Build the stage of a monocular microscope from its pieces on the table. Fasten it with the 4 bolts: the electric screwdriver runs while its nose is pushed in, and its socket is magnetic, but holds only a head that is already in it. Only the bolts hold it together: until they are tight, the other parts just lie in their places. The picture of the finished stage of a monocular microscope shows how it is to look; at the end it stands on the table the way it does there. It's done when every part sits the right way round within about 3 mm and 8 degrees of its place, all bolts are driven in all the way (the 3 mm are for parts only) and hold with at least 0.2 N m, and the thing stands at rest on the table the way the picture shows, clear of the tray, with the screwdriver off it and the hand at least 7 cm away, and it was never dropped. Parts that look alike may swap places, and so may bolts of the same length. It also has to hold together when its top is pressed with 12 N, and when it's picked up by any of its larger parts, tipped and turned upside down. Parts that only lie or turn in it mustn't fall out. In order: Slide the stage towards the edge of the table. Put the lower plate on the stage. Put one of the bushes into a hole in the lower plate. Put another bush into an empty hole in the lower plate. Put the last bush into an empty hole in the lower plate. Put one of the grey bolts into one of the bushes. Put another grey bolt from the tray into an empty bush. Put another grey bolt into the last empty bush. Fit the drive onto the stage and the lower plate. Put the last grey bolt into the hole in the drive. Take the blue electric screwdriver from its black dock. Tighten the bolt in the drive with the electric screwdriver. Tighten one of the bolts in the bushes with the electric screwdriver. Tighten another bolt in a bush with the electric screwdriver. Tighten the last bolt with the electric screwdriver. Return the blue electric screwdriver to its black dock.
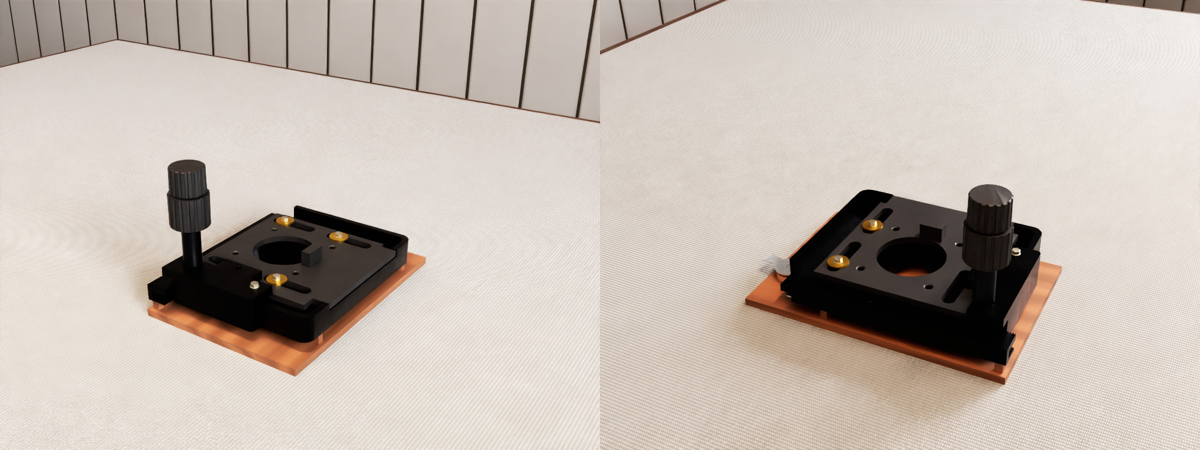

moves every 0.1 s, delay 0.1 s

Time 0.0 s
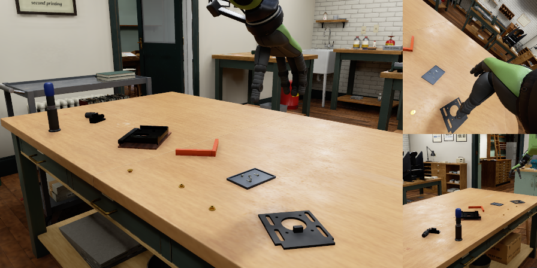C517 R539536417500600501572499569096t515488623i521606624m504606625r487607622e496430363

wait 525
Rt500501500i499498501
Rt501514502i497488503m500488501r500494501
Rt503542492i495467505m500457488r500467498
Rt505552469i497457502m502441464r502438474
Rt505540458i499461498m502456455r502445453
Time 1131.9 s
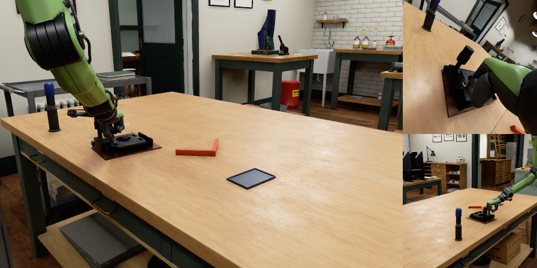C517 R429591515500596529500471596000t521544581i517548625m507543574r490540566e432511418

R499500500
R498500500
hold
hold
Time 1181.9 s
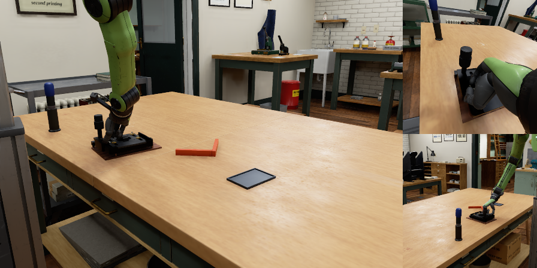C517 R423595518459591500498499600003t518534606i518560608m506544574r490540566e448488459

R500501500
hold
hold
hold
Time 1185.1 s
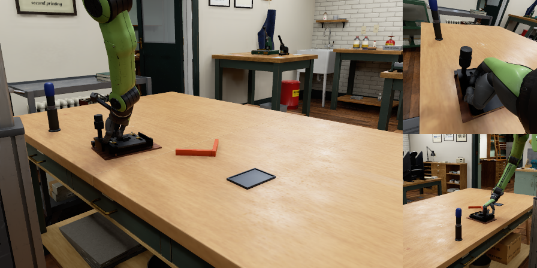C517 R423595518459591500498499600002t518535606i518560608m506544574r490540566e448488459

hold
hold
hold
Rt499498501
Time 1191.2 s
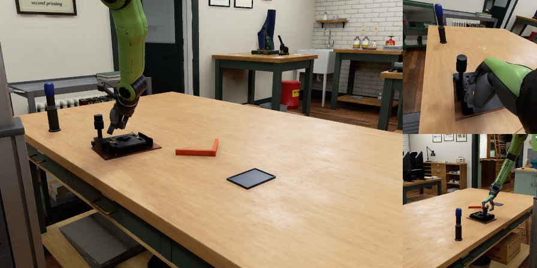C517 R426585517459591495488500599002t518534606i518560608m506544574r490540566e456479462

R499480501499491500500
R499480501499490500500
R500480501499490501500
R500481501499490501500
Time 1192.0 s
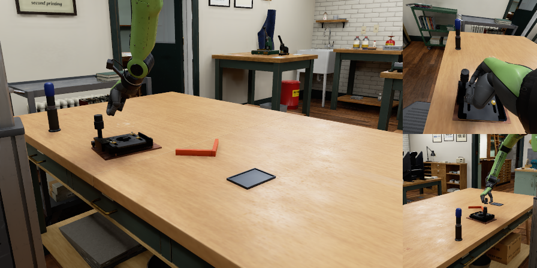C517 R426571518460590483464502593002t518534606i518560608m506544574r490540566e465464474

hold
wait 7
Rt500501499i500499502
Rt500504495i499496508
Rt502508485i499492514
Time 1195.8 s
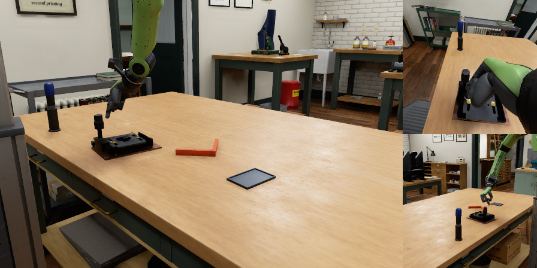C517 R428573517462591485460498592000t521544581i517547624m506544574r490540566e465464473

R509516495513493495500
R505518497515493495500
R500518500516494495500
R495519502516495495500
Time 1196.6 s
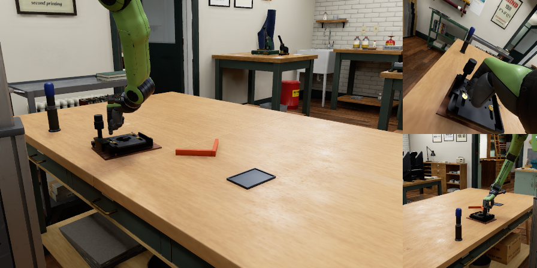C517 R427586518474595515447472580000t521544581i517547624m506544574r490540566e453483461

R500506500
R500502500500501500500
hold
R500500500
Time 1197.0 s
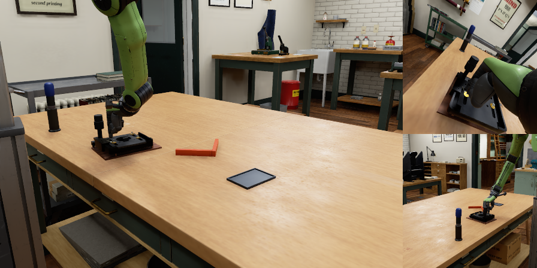C517 R427588518474595516448472581000t521544581i517547624m506544574r490540566e452484461

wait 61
R499501500500501500500
R498503501500502501500
R498504502
R499504501500502500500
R499503501
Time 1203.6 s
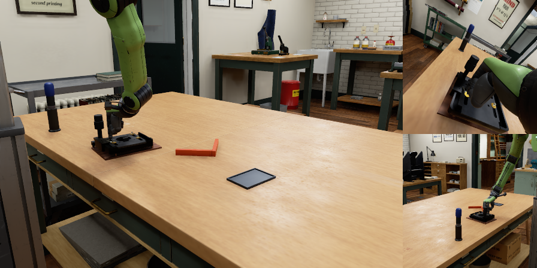C517 R427589518474595517450472582000t521544581i517547624m506544574r490540566e450486461

R500502500
R500502500
hold
R500501500500500500500
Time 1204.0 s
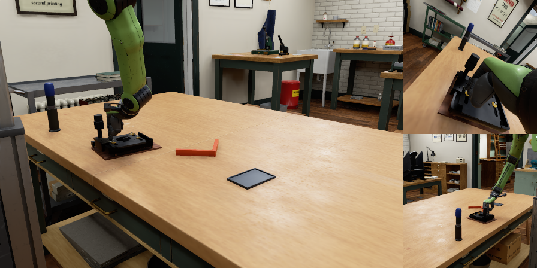C517 R427590518474595517451472583000t521544581i517547624m506544574r490540566e450487461

hold
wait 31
R500501500
R500501500500501500500
hold
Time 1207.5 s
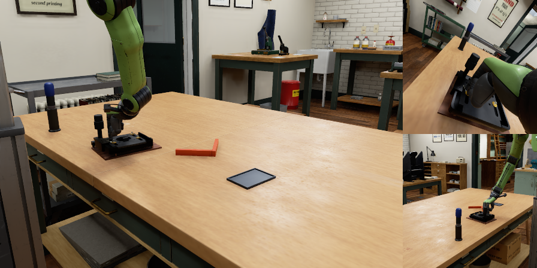C517 R427590518474595517451472583000t521544581i517547624m506544574r490540566e449487461

hold
hold
hold
hold
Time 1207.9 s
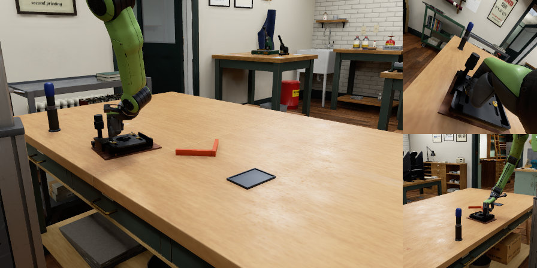C517 R427591518474595517452472583000t521544581i517547624m506544574r490540566e449487461

hold
hold
hold
hold
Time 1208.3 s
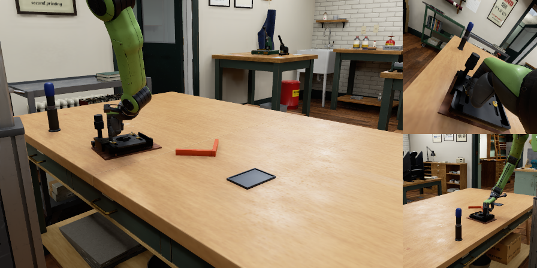C517 R427591518474595517452472583000t521544581i517547624m506544574r490540566e449487461

hold
hold
hold
R499500500
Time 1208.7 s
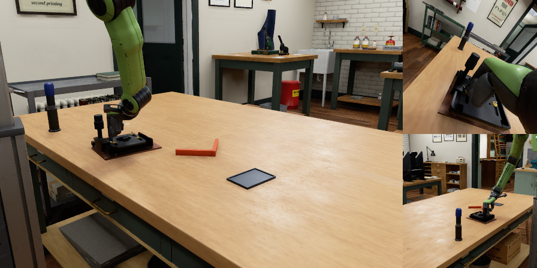C517 R427591518474595517452472583000t521544581i517547624m506544574r490540566e449487461

hold
hold
hold
hold
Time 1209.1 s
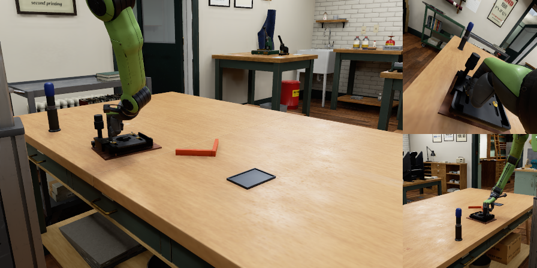C517 R427591518474595517452472583000t521544581i517547624m506544574r490540566e449487460

hold
hold
hold
hold
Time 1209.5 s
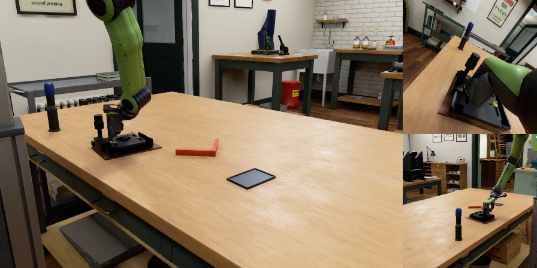C517 R427591518474595517452472583000t521544581i517547624m506544574r490540566e449487460

hold
hold
hold
hold
hold
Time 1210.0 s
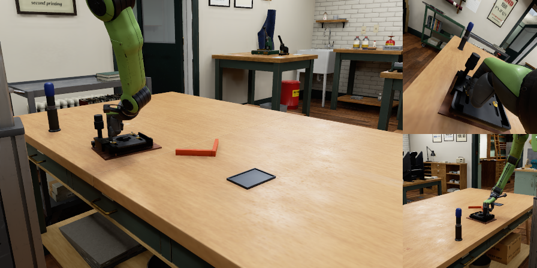C517 R427591518474595517452472583000t521544581i517547624m506544574r490540566e449487460

R500501499
hold
R500500500
hold
hold
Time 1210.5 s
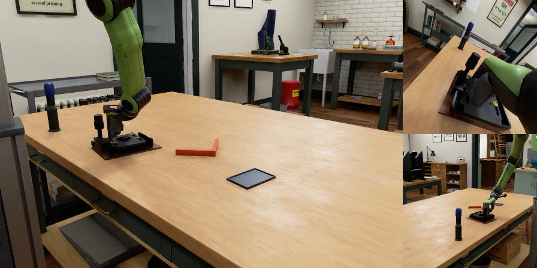C517 R427591518474595517452472583000t521544581i517547624m506544574r490540566e449487460

hold
hold
hold
hold
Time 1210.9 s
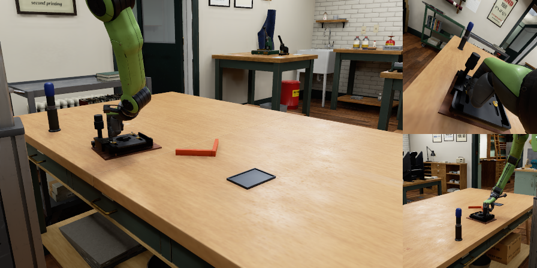C517 R427591518474595517452472583000t521544581i517547624m506544574r490540566e449487460

hold
Ri500501500
hold
hold
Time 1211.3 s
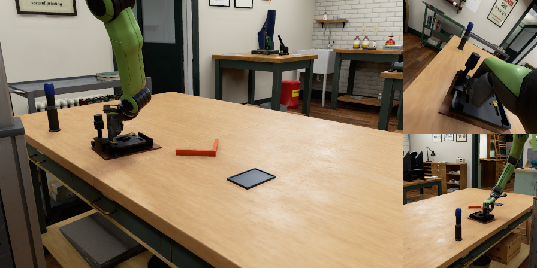C517 R427591518474595517452472583000t521544580i518546624m506544574r490540566e449487460

Ri499503501
hold
hold
Ri500502501
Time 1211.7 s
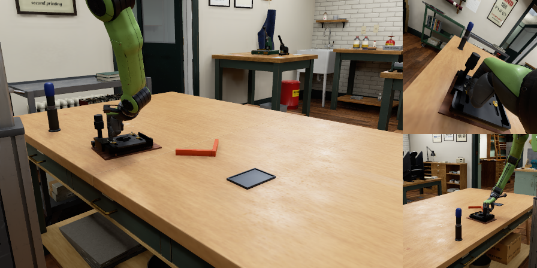C517 R427591518474595517452472583000t521544580i517548625m506544574r490540566e449487460

hold
hold
hold
hold
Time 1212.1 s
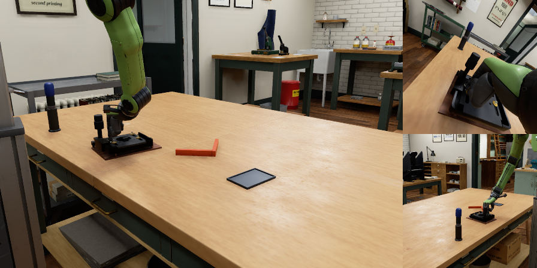C517 R427591518474595517452472583000t521544580i517549625m506544574r490540566e449487460

Ri499500500
Ri500499500
hold
hold
hold
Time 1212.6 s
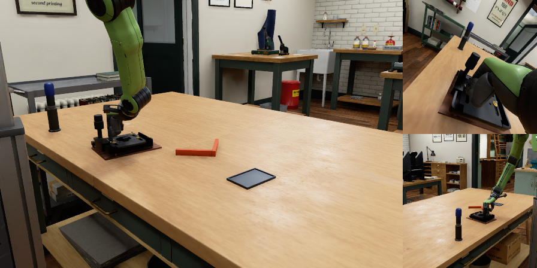C517 R427591518474595517452472583000t521544580i517548625m506544574r490540566e449487460

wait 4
R499500500
Ri499500500
R499500500
R499500500
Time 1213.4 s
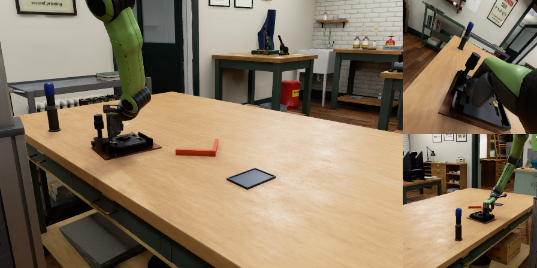C517 R427591518474595517452472583000t521544580i517548625m506544574r490540566e449487460

R499500499
R499500499
hold
R499500500
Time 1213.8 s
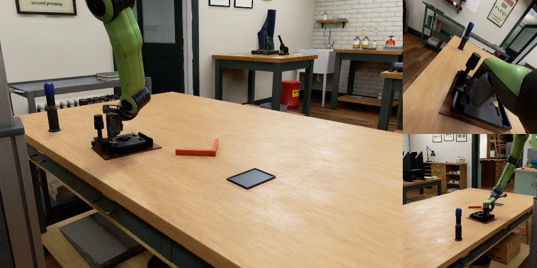C517 R426591518474595517452472583000t521544580i517548625m506544574r490540566e449487460

hold
R499500500
hold
hold
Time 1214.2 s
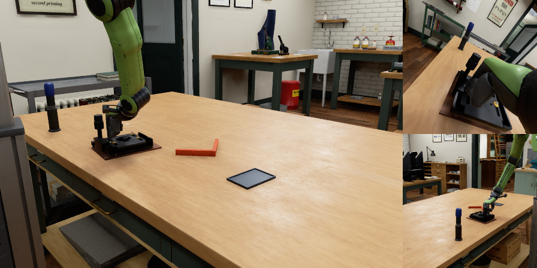C517 R426591518474595517452472583000t521544580i517548624m506544574r490540566e449487460

hold
hold
hold
hold
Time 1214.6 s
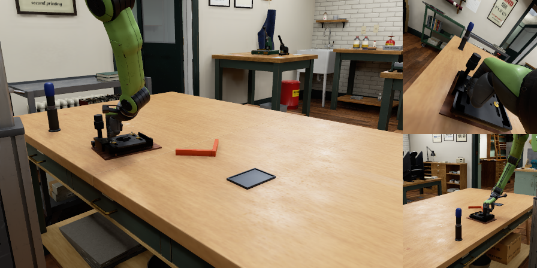C517 R426591518474595517452472583000t521544580i517548624m506544574r490540566e449487460

hold
hold
hold
hold
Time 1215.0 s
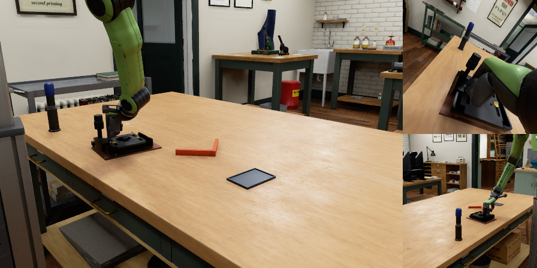C517 R426591518474595517452472583000t521544580i517548624m506544574r490540566e449487460

hold
hold
hold
hold
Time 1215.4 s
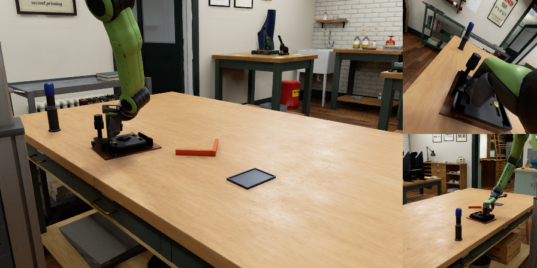C517 R426591518474595517452472583000t521544580i517548624m506544574r490540566e449487460

hold
hold
hold
hold
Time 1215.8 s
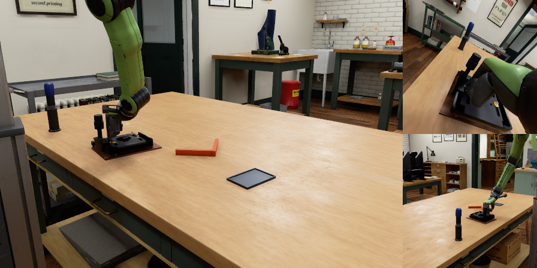C517 R426591518474595517452472583000t521544580i517548624m506544574r490540566e449487460

hold
hold
hold
hold
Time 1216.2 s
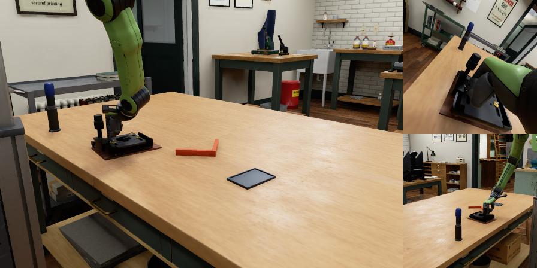C517 R426591518474595517452472583000t521544580i517548624m506544574r490540566e449487460

hold
Ri499501500
hold
hold
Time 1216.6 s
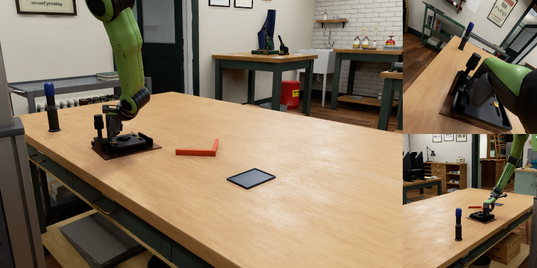C517 R426591518474595517452472583000t521544580i517547624m506544574r490540566e449487460

Ri499503501
hold
hold
hold
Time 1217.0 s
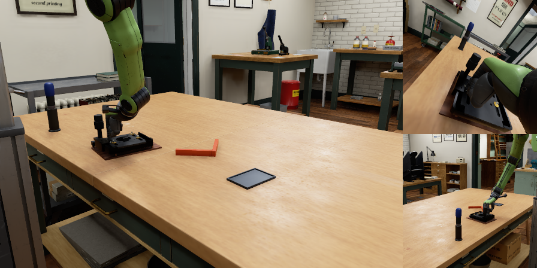C517 R426591518474595517452472583000t521544580i517548625m506544574r490540566e449487460

hold
hold
hold
hold
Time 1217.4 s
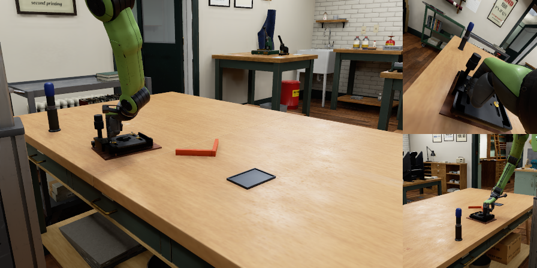C517 R426591518474595517452472583000t521544580i517548625m506544574r490540566e449487460

R500499500
hold
R501499500
hold
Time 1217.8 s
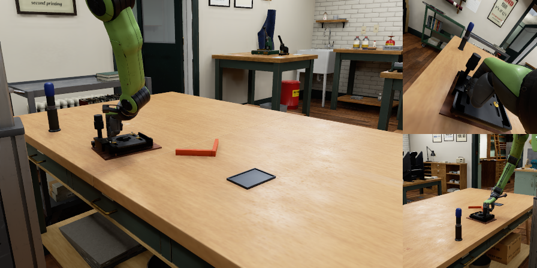C517 R426591518474595517452472583000t521544580i517549625m506544574r490540566e449487460

R501500500
R502500500
Ri500499500
hold
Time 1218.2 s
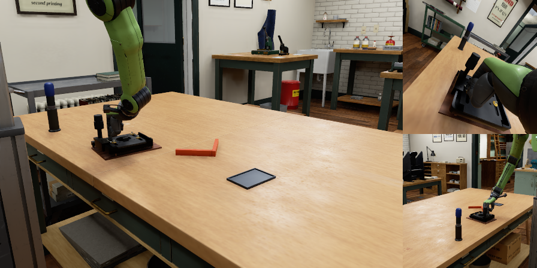C517 R427591518474595517452472583000t521544580i517549625m506544574r490540566e449487460

hold
hold
hold
hold
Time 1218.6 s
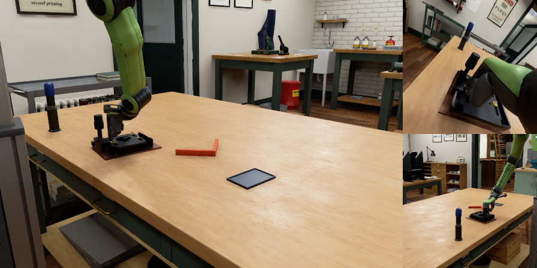C517 R427591518474595517452472583000t521544580i517548625m506544574r490540566e449487460

hold
hold
hold
hold
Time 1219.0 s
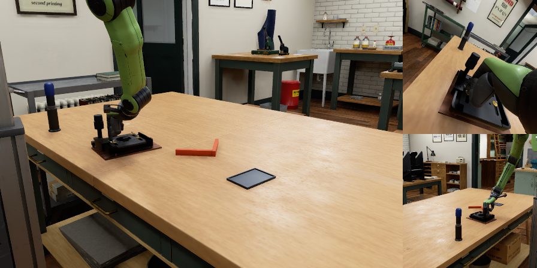C517 R427591518474595517452472583000t521544580i517548625m506544574r490540566e449487460

hold
hold
hold
hold
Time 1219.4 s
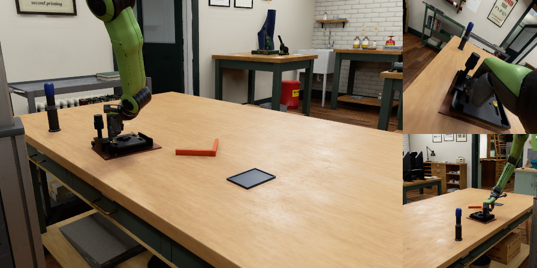C517 R427591518474595517452472583000t521544580i517548625m506544574r490540566e449487460

hold
hold
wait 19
R500500500
R500501500
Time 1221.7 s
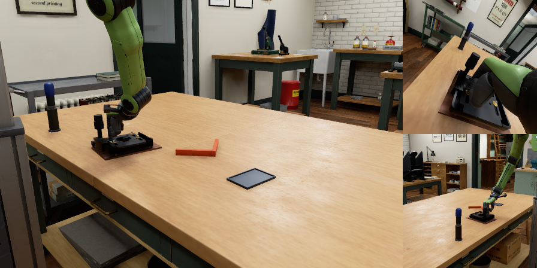C517 R427591518474595517452472583000t521544580i517548625m506544574r490540566e449487460

hold
Ri500499500
hold
hold
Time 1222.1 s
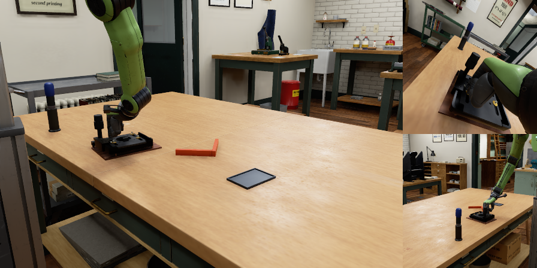C517 R427591518474595517452472583000t521544580i517547624m506544574r490540566e449487460

R499500500
R498500499i500501500
R498500499
Ri500502501
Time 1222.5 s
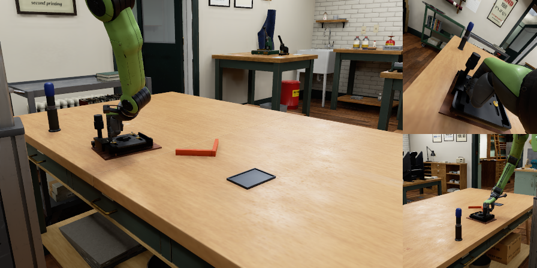C517 R426591518475595517452472583000t521544580i518546624m506544574r490540566e449487460

R499499500
hold
R499500500i499502501
R498500500
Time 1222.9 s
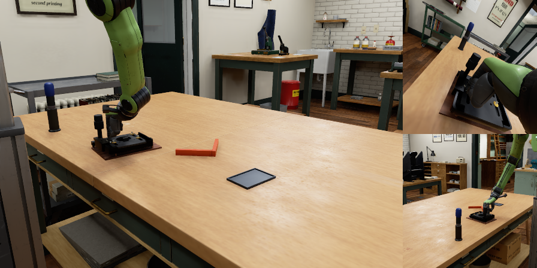C517 R426591518474595517452472583000t521544580i517548625m506544574r490540566e449487460

hold
hold
Ri500501500
R499500500
Ri500499500
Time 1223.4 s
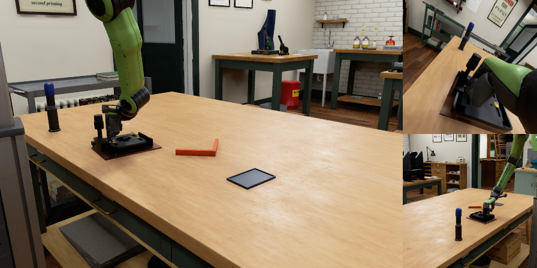C517 R426591518474595517452472583000t521544580i517548624m506544574r490540566e449487460

Ri500500501
hold
Ri499502501
hold
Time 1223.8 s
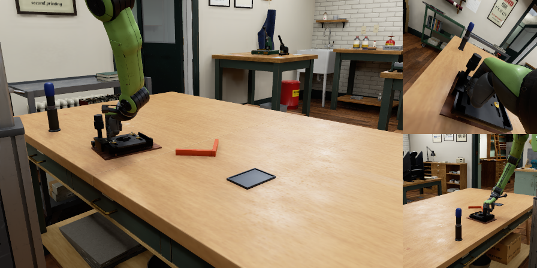C517 R426591518474595517452472583000t521544580i517547624m506544574r490540566e449487460

hold
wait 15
Ri500501500
hold
Ri500502500
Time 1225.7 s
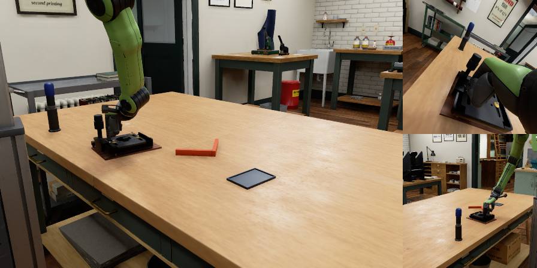C517 R426591518474595517452472583000t521544580i517548624m506544574r490540566e449487460

Ri499503501
Ri499504501
R499499500i500498499
Ri500501500
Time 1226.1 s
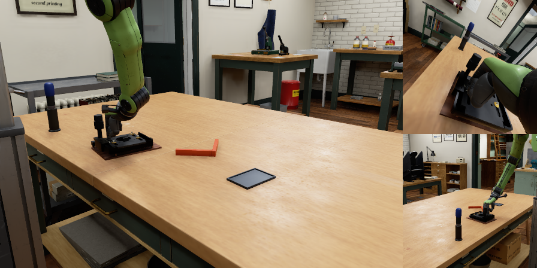C517 R426591518474595517452472583000t521544580i517548624m506544574r490540566e449487460

Ri501496499
R500499500500500500500i500499501
Ri499504502
R500499500i500501500
